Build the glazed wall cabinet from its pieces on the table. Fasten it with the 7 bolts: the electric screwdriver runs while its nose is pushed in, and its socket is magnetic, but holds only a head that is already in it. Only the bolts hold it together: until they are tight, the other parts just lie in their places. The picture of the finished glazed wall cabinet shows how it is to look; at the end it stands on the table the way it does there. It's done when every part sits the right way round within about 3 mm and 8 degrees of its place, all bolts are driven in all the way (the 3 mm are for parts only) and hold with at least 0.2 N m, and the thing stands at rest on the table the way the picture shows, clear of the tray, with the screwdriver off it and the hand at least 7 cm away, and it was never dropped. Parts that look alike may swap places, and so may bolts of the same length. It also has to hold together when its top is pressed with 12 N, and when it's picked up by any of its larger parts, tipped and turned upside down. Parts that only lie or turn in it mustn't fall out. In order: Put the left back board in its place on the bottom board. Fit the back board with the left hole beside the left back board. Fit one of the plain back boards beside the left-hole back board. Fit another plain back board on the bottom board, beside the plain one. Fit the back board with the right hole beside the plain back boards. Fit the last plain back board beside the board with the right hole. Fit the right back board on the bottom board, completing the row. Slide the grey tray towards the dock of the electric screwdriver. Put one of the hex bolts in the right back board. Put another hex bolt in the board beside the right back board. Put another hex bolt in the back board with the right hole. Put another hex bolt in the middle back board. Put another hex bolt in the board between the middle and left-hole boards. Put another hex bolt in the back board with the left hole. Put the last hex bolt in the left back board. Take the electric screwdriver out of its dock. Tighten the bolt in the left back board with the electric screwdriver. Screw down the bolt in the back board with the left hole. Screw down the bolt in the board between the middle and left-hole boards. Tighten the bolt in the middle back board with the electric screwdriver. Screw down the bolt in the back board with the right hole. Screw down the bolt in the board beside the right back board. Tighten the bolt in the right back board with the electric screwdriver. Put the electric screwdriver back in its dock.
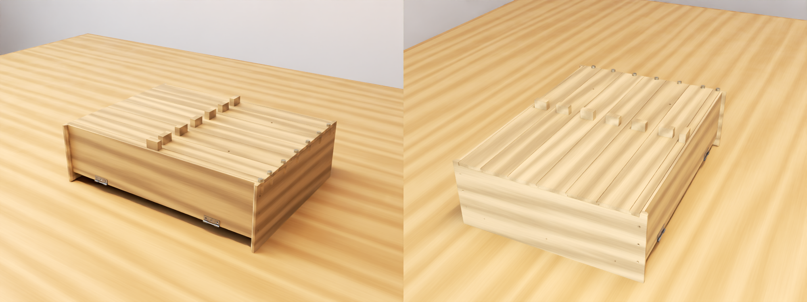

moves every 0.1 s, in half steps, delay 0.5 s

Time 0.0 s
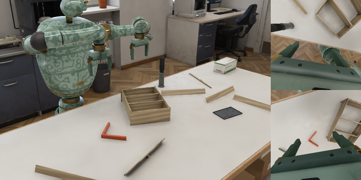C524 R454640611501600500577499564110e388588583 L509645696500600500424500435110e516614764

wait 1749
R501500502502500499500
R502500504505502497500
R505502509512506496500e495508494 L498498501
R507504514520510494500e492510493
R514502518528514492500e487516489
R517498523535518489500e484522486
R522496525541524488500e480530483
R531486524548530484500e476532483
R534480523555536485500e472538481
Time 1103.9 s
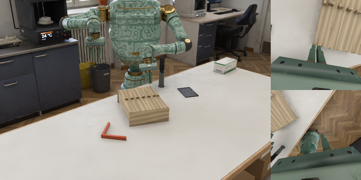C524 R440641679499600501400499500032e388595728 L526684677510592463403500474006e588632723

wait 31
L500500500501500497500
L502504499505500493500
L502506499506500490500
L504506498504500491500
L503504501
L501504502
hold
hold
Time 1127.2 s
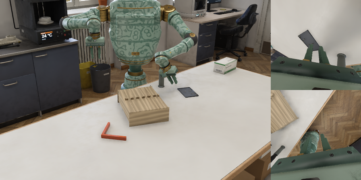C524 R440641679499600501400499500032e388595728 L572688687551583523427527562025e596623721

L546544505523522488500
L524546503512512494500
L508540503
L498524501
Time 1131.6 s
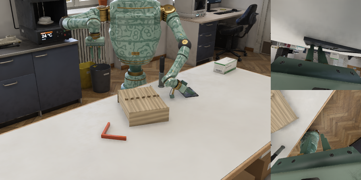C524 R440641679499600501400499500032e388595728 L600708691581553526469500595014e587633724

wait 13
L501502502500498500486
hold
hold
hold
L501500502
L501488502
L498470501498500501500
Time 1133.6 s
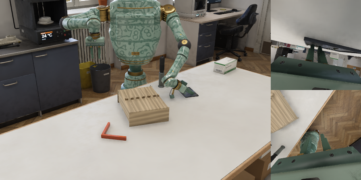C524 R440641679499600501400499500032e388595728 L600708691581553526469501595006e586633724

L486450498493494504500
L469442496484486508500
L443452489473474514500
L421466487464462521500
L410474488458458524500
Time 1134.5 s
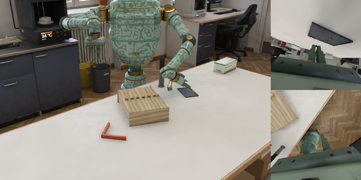C524 R440641679499600501400499500032e388595728 L591696689572563527456512589006e593625722

L408474483457458525500
L407474481456458523500
L405474482455460526500
L407472481455460526500
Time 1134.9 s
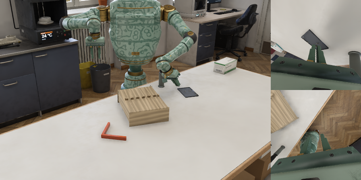C524 R440641679499600501400499500032e388595728 L572691687552582523429526566006e594619719

L412470478457460525500
L414468477457460525500
L415470476457460525500
L419478479457462522500e469518496
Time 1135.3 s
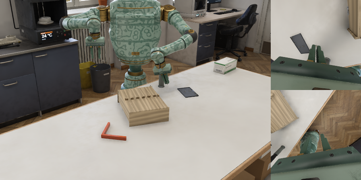C524 R440641679499600501400499500032e388595728 L552685683532595507409528531006e594616717

L427492482463466519500
L454516490475480513500
L482536496489492506500
L497536499
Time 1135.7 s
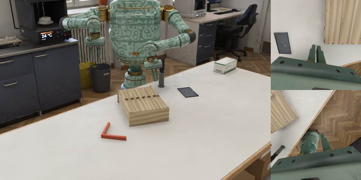C524 R440641679499600501400499500032e388595728 L533679679516597482401515496006e592616716

L502522499
L501510502
hold
hold
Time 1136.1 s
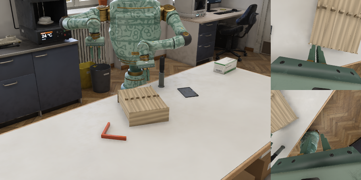C524 R440641679499600501400499500032e388595728 L521681676510593464404500474006e584621716

hold
hold
hold
hold
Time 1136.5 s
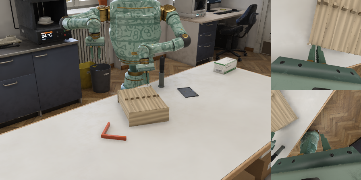C524 R440641679499600501400499500032e388595728 L521684676510593464403500474006e584623717

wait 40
L500500500
L500502500501500497500
L500504500503500494500
L500504500503500494500
L500504500
L501504502
hold
hold
L500500500
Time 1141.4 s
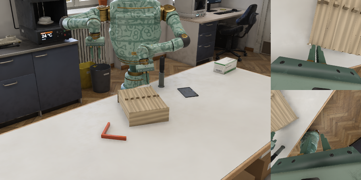C524 R440641679499600501400499500032e388595728 L521685675512593465404503474006e583623716

hold
hold
hold
hold
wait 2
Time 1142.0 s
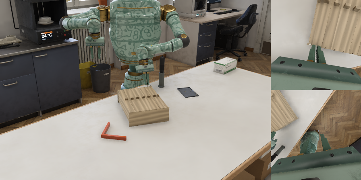C524 R440641679499600501400499500032e388595728 L521686675513593466404504474006e582623716

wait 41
L499500503
hold
hold
L503500501
hold
L500500500
L499500498
L500500500
L501500502
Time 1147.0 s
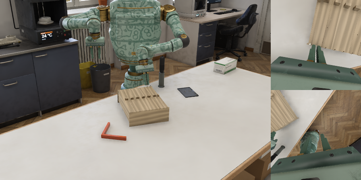C524 R440641679499600501400499500032e388595728 L521686676513593466404504474006e582623716

L503500501
hold
L500500500
hold
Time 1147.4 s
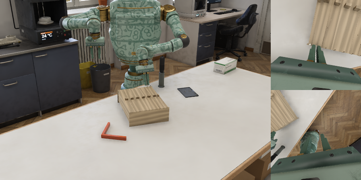C524 R440641679499600501400499500032e388595728 L521686675513593466404504474006e582623716

L499502503
hold
hold
L500500500
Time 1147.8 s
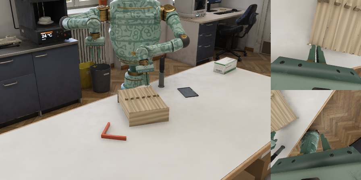C524 R440641679499600501400499500032e388595728 L521686675513593466404504474006e582624717

L500502500
hold
L499502503
L499504503
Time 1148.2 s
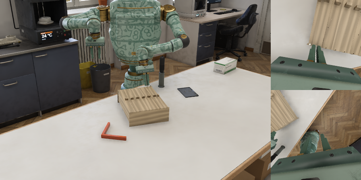C524 R440641679499600501400499500032e388595728 L521686676513593466404504474006e582624717

L500504500
L500502500
L500502500
hold
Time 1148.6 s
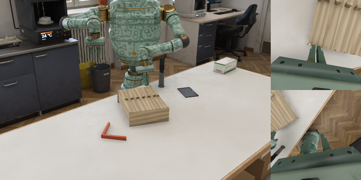C524 R440641679499600501400499500032e388595728 L521687675513593466404504474006e582624717

L501500502
hold
hold
L499500503
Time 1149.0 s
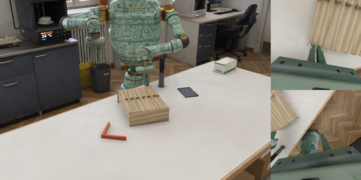C524 R440641679499600501400499500032e388595728 L521688675513593466404504474006e581624717

L498500501
hold
hold
L501500502
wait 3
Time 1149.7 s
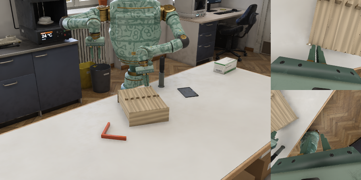C524 R440641679499600501400499500032e388595728 L521688676513593465404504474006e581624717

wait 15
L501500502502500499515
L501500502502500499506
hold
hold
hold
hold
hold
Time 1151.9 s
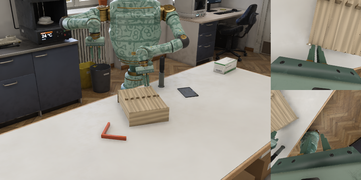C524 R440641679499600501400499500032e388595728 L521688676513593466404504474020e581625717

hold
hold
hold
hold
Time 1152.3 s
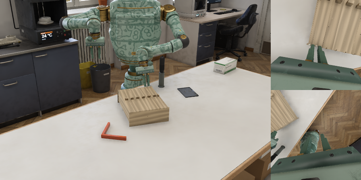C524 R440641679499600501400499500032e388595728 L521688676513593466404504474012e581624717

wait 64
L500498500
L500484500
L501468502
L513456507503494505500
L529456512509486513505
L552480522518476527500
L572508530526466536500
L581522534528460542500
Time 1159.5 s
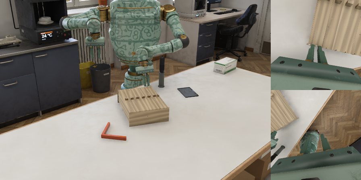C524 R440641679499600501400499500032e388595728 L521686676513593466404504474012e582623716

L581522534529458543500
L581520534529460543500
L578518533529460543503
L578518533531460542500
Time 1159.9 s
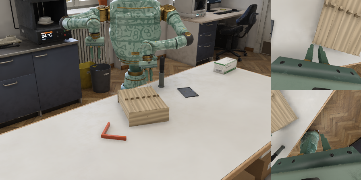C524 R440641679499600501400499500032e388595728 L529680679504597476408494462017e596621721

L577518534531460542500
L577518534529460543500
L580516533529460543505
L584514531529460543500
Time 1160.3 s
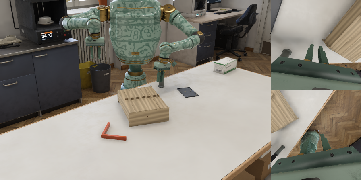C524 R440641679499600501400499500032e388595728 L546684686477597495428479434018e616621737

L583514529529460543500
L581516525528462542500
L577518523526464541500
L560528516521470532500e488538520
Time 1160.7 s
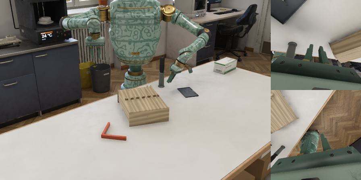C524 R440641679499600501400499500032e388595728 L563688693448585504458479412025e628620752

L537542510516480521500
L514546506508490511500e470554500
L501540502
L497526504
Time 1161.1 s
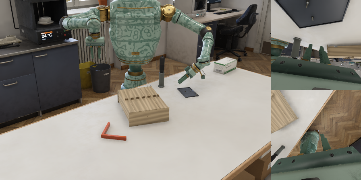C524 R440641679499600501400499500032e388595728 L581692699424564501491491401025e631621761

L498508501
hold
hold
hold
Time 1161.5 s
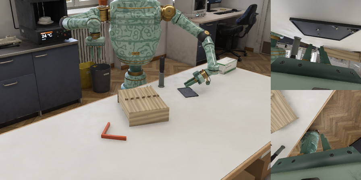C524 R440641679499600501400499500032e388595728 L588700701415553496505500400025e626631762

hold
hold
hold
hold
hold
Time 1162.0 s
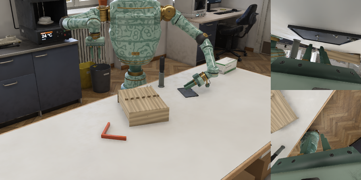C524 R440641679499600501400499500032e388595728 L588702701415553496504500400025e625631761

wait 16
L500504500500502500489e490512498
L501514502500504500500
L501520502500506500500
L502518499
L500514500500502500500e482518491
L500512500500502500500
L501510502
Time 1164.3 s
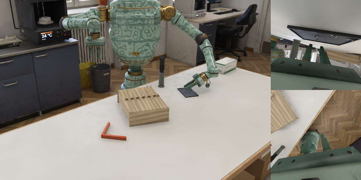C524 R440641679499600501400499500032e388595728 L588703701415553497504500400015e624632761

Le494510501
L500502500
hold
hold
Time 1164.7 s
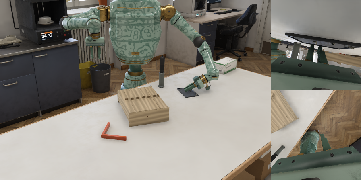C524 R440641679499600501400499500032e388595728 L588707701415553500501500400014e619636758

hold
hold
hold
hold
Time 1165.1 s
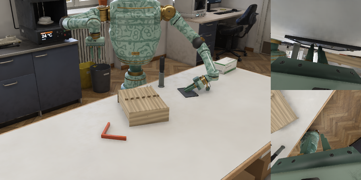C524 R440641679499600501400499500032e388595728 L588708701415553500501500400014e618638758

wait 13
L500500500500500500486
hold
hold
hold
L501494502
L501480502e510498515
L495462498498502496500
L482446496494506492500
L463444490487514484500
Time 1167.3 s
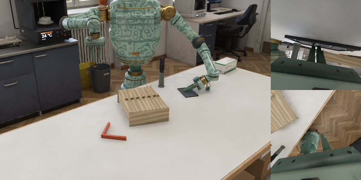C524 R440641679499600501400499500032e388595728 L588708701415553500500500400006e618638758

L437458483480526474500
L420472476473534466500e499494485
L415478475472536463500
L415476472471534461500
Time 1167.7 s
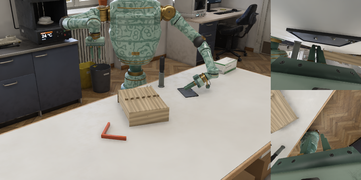C524 R440641679499600501400499500032e388595728 L587703700416555500499499400006e621637761

L414474470471534461500
L415472468469536462500
L415474468469536462500
L416474469471536461500
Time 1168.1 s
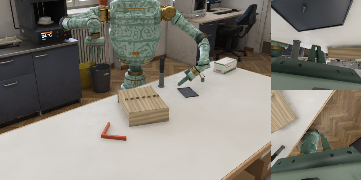C524 R440641679499600501400499500032e388595728 L571694696433574506474484405006e624632760

L414472470471536461500
L414472468471536461500
L415472468471534461500e414504430
L419470466471534461500
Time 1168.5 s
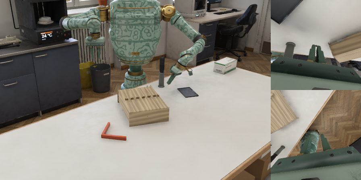C524 R440641679499600501400499500032e388595728 L553689689458591502445476420006e617633748

L420470467469536462500
L418474468471536461500
L418482468473532465500
L434500473479524473500
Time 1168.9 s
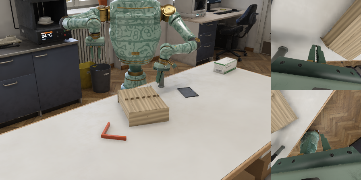C524 R440641679499600501400499500032e388595728 L537684683481598491423479440006e606634736

L467524488488512486500
L493536499496504497500
L502532504
L502520504
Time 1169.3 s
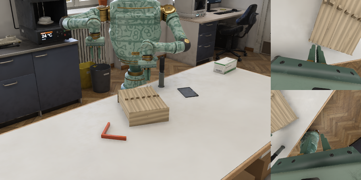C524 R440641679499600501400499500032e388595728 L519678676504596472406494466006e585632723

L501508502
hold
hold
hold
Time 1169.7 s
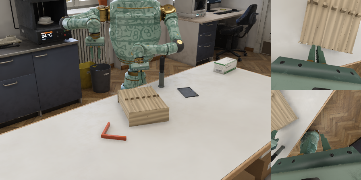C524 R440641679499600501400499500032e388595728 L513683673510593464404500474006e574634721

hold
hold
hold
hold
hold
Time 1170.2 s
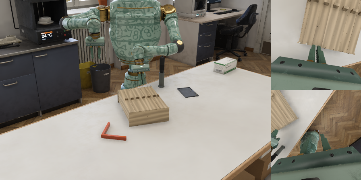C524 R440641679499600501400499500032e388595728 L513684673510593464404500474006e574634721

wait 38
L498502501502500495500
L498506501
L498504501502500495500
L501504502
hold
L500502500
hold
hold
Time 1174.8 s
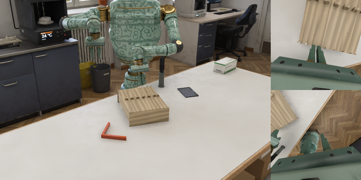C524 R440641679499600501400499500032e388595728 L512685673513593465404503474006e572634721

hold
hold
hold
hold
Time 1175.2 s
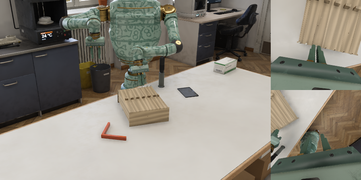C524 R440641679499600501400499500032e388595728 L512686673513593465404504474006e572634721

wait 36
L499500503
L497500504
L497498504
hold
hold
L500500500
hold
L500500500
L500500500
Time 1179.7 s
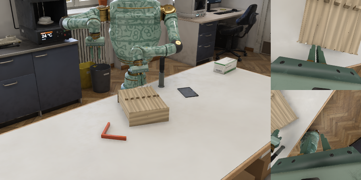C524 R440641679499600501400499500032e388595728 L512686674513593465404504474006e571634721

hold
L502500499
hold
L500500500
L498500501
hold
L502500504
hold
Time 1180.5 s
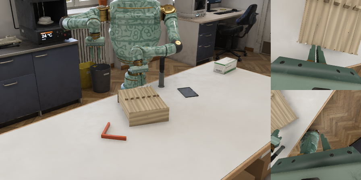C524 R440641679499600501400499500032e388595728 L512686673513593465404504474006e571634721

L501502502
L500502500
L500502500
L500502500
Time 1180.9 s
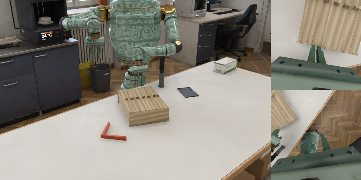C524 R440641679499600501400499500032e388595728 L512686673513593465404504474006e571634721

L498504501
L498504501
L501502502
L503502501
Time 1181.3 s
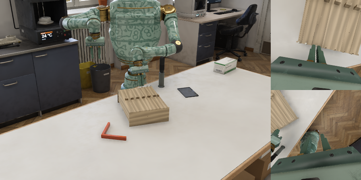C524 R440641679499600501400499500032e388595728 L512687673513593465404504474006e571635721

hold
hold
hold
L501500502
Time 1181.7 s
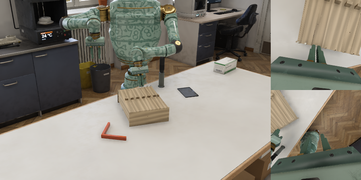C524 R440641679499600501400499500032e388595728 L512688673513593465404504474006e571635721

hold
L499500503
L500500500
hold
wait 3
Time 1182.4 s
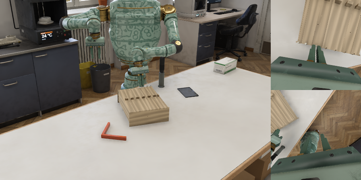C524 R440641679499600501400499500032e388595728 L512688673513593465404504474006e572635722

hold
hold
hold
hold
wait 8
